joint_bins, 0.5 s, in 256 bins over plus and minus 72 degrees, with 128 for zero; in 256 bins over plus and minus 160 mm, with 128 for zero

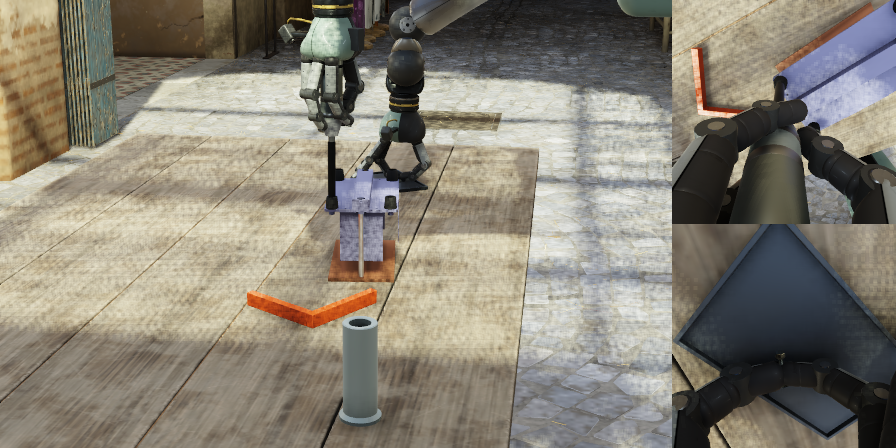R joints 52 58 -82 69 -57 -10 106, 494 -485 5, 4 -2 -100, 98 -17 4, 0, tips 0 -8 128, 23 90 139, 0 4 130, -23 97 134. L joints 94 25 -100 99 -81 3 -136, 511 96 252, 0 1 -100, -50 -87 0, 24, tips 0 16 144, 23 6 142, 0 -26 148, -23 6 142. Torso joints 833. Camera 193 1647 568, 19 -94 -29, -98 -20 -1

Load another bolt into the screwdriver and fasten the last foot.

127 127 128 127 129 128 128 0 128 128 128 128 128 128 128 128 128 128 128 128 129 128 126 129 129 129 129 18 128 128 128 128 128 129 128 128 128 128 128 128 131
